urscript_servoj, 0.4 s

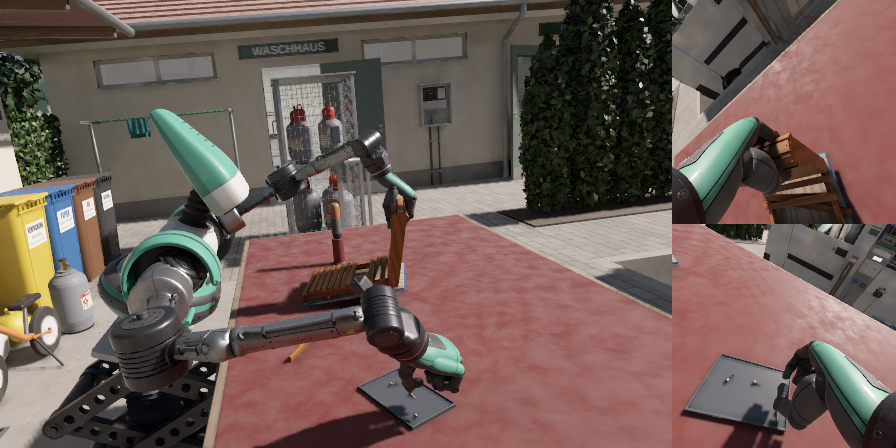R joints 72 89 -42 80 119 -69 -22, 556 -496 43, -8 30 -95, 97 25 0, 0, tips 18 36 107, 18 58 108, 6 44 74, -10 40 66, -22 40 59. L joints 138 7 -87 60 89 -91 51, 649 -29 198, -22 1 -98, -98 3 22, 1, tips 8 -32 123, 20 -50 122, 4 -46 121, -12 -59 120, -28 -82 108. Torso joints 64. Base. Camera 359 -1144 481, 12 97 -22, 99 -14 -9
servoj([1.2539, 1.5519, -0.7316, 1.3954, 2.0696, -1.1966, -0.3818]) # right
rq_move(254) # right
set_thumb([0.018, 0.036, 0.107]) # right
set_index([0.018, 0.058, 0.108]) # right
set_middle([0.006, 0.044, 0.074]) # right
set_ring([-0.010, 0.040, 0.066]) # right
set_little([-0.022, 0.040, 0.059]) # right
servoj([2.4004, 0.1285, -1.5257, 1.0439, 1.5493, -1.5948, 0.8853]) # left
rq_move(252) # left
set_thumb([0.008, -0.032, 0.123]) # left
set_index([0.020, -0.050, 0.122]) # left
set_middle([0.004, -0.046, 0.121]) # left
set_ring([-0.012, -0.059, 0.120]) # left
set_little([-0.028, -0.082, 0.108]) # left
set_torso([0.064])
set_base([0.000, 0.000, 0.0000])

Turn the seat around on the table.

servoj([1.2535, 1.5521, -0.7320, 1.3944, 2.0711, -1.1962, -0.3837]) # right
rq_move(255) # right
set_little([-0.022, 0.039, 0.059]) # right
servoj([2.4036, 0.1296, -1.5247, 1.0426, 1.5403, -1.5832, 0.9014]) # left
rq_move(254) # left
set_thumb([0.023, -0.075, 0.099]) # left
set_index([0.020, -0.041, 0.118]) # left
set_middle([0.005, -0.044, 0.119]) # left
set_ring([-0.012, -0.058, 0.120]) # left
set_little([-0.031, -0.075, 0.109]) # left
set_base([0.000, 0.000, 0.0001])
